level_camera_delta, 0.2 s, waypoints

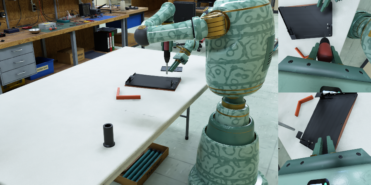R 189 576 1747, -64 68 -35, -28 22 93, 16. L 149 411 1617, 1 100 -1, 81 -1 -59, 36. Base. Camera 648, -1 38 92, 100 2 0

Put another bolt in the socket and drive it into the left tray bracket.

R501502512481524483505 L476490526500500500490 B500500500
